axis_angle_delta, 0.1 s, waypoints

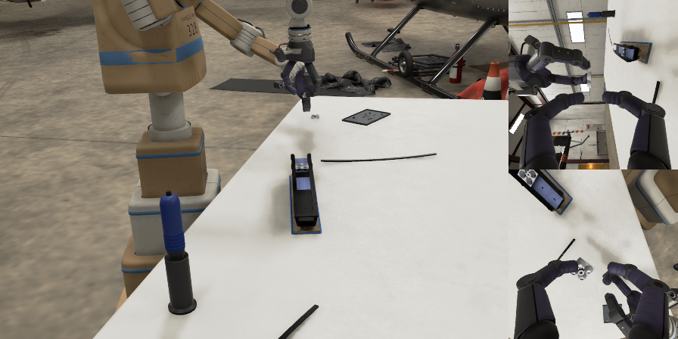R 381 -126 177, 0 -1 -100, -62 78 0, 40, tips 0 -29 131, 0 28 131. L 403 -80 174, 0 -100 0, 0 0 -100, 24, tips 0 21 130, 0 -20 131. Base. Camera 258 -1594 558, -1 93 -37, 100 -1 -6

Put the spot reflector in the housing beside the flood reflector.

right position: 0.0 0.0 0.0; rotation: 0.20 -0.19 0.96 0.3; gripper: 4.0; thumb: 0.0 0.0 -0.1; index: 0.0 0.0 0.0
left position: 0.0 0.0 0.0; rotation: 0.02 -0.94 0.33 0.6; gripper: 2.4; thumb: 0.0 0.0 0.0; index: 0.0 0.0 0.0
base: 0.2 0.9 0.0
